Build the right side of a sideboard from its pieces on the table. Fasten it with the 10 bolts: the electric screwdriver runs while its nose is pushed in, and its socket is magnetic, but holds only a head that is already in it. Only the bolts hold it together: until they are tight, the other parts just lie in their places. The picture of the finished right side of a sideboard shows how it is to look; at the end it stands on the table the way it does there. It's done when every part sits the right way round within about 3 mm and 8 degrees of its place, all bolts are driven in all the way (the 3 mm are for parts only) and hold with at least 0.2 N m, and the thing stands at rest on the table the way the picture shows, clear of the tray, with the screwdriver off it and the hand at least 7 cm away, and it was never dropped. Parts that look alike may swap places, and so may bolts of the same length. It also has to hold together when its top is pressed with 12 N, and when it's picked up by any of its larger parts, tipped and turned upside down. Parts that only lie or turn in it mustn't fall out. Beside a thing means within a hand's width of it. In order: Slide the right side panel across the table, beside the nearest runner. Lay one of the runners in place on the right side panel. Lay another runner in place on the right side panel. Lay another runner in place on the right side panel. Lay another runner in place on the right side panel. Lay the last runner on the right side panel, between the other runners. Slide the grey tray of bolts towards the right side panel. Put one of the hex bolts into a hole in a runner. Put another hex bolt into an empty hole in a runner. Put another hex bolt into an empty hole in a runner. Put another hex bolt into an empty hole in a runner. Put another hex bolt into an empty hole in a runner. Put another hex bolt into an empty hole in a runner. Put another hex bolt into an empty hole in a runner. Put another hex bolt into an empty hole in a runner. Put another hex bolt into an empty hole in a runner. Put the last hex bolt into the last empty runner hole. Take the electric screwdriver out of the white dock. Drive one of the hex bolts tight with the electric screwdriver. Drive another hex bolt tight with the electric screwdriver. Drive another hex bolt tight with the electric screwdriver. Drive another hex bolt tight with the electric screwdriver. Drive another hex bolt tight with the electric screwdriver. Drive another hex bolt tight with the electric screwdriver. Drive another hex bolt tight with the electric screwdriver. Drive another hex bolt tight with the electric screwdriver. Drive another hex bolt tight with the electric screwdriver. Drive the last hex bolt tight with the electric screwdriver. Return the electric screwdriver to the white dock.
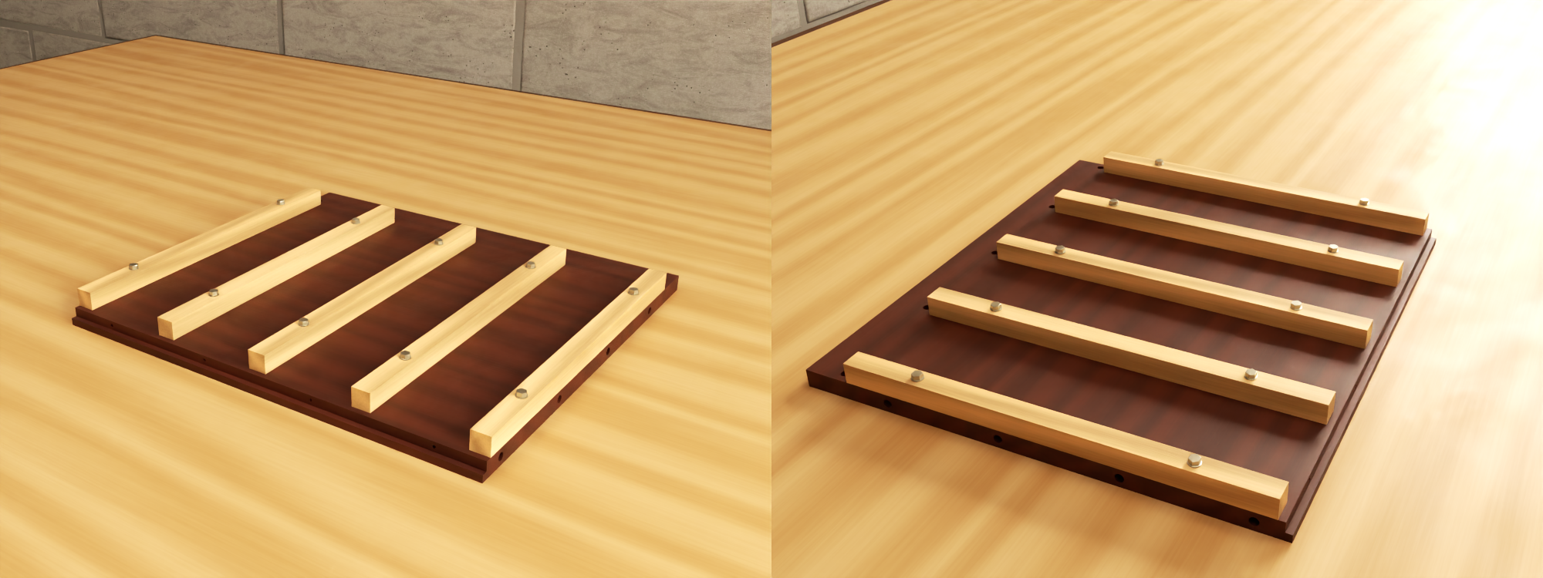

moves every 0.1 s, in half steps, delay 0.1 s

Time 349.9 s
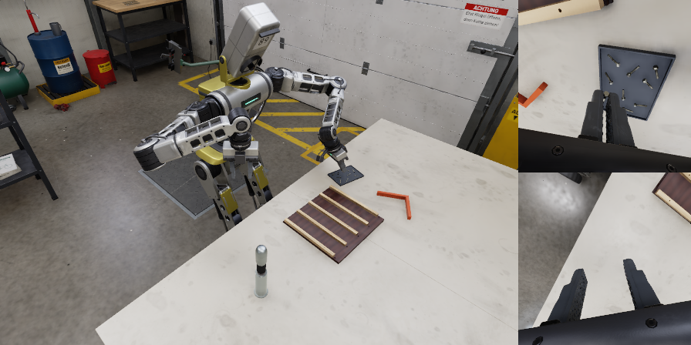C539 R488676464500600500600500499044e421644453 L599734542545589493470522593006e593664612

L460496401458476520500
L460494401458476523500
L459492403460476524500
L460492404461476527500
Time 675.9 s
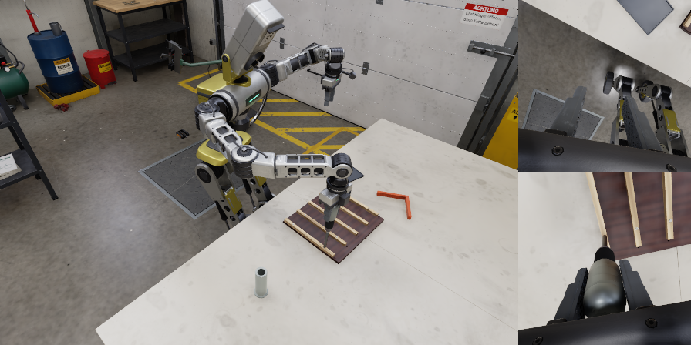C539 R563702443500600500574500567035e493652454 L582673592500600501448501414044e572641659

hold
hold
hold
hold
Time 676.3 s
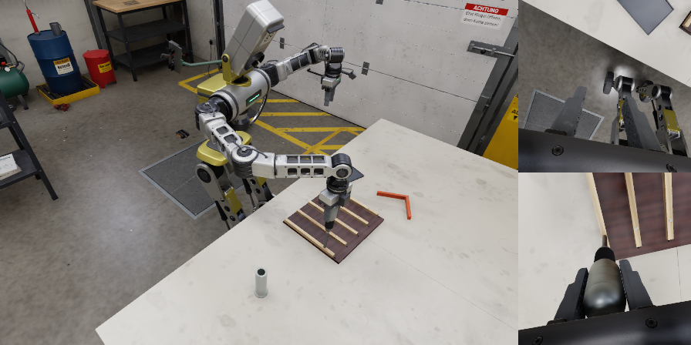C539 R563702443500600500574500567035e492652454 L582673592501600501448501414044e572641659

R499512502
hold
R498512499
R498512499
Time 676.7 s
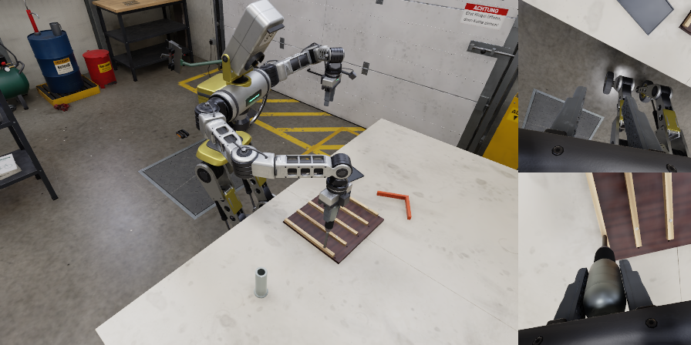C539 R563703443500600500574500567035e492652454 L582673592500600501448501414044e572641659

hold
hold
R498514499
hold
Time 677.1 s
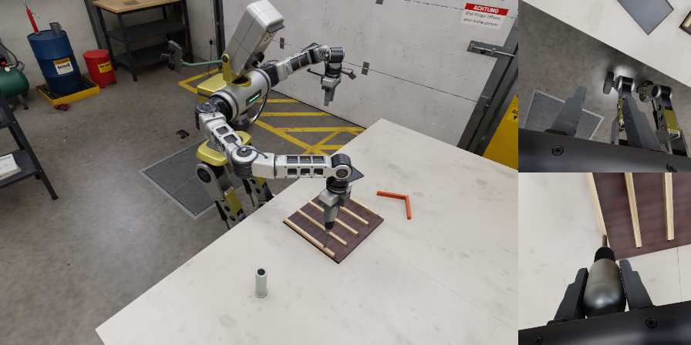C539 R563703443500600500574500567035e492652454 L582673592500600501448501414044e572641659

hold
hold
hold
hold
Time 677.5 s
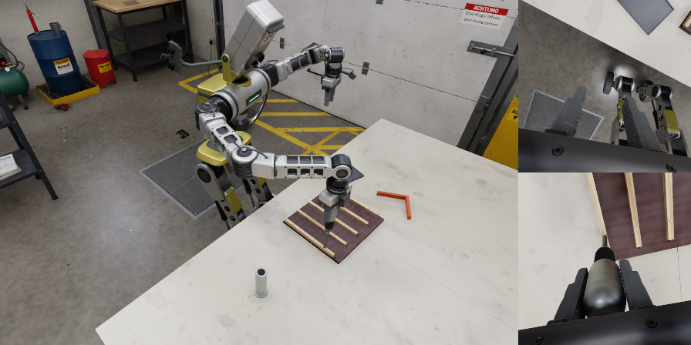C539 R563703443500600500574500567035e492652454 L582673592500600501448501414044e572641659

hold
R498514499
hold
R500514500
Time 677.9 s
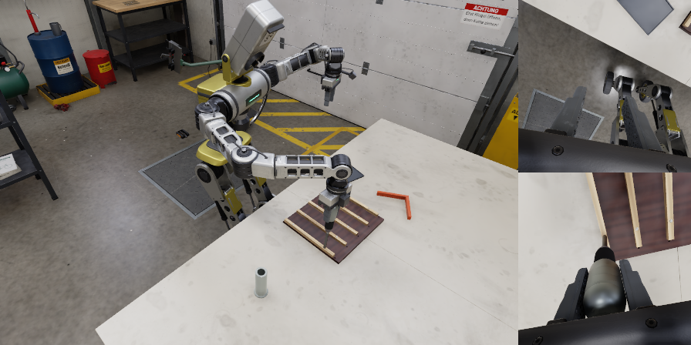C539 R563703443500600500574500567035e492653454 L582673592500600501448501414044e572641659

hold
hold
hold
hold
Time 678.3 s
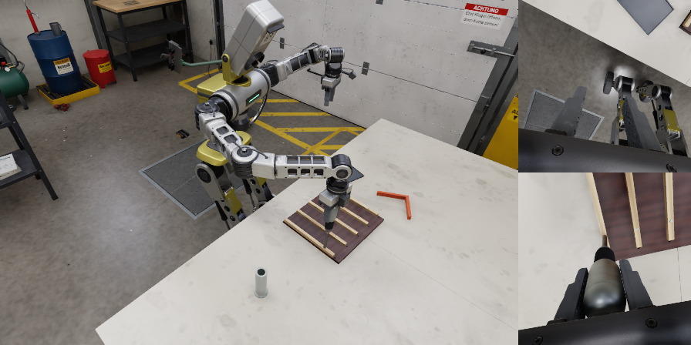C539 R563703443500600500574500568035e493653454 L582673592501600501448501414044e572641659

hold
R497514501
hold
hold
hold
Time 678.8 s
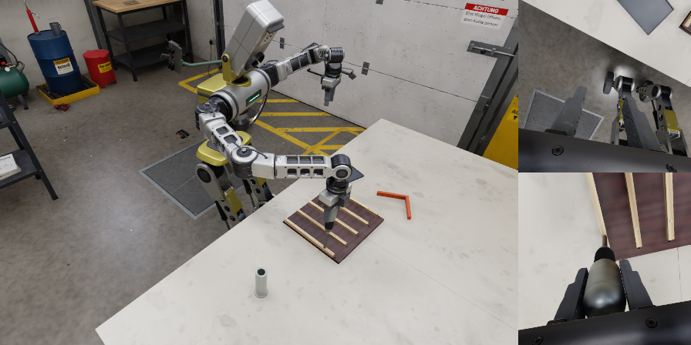C539 R563703443500600500574500567035e492653454 L582673592501600501448501414044e572641659

hold
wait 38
R500512500
R500506500
R503498499501498503500
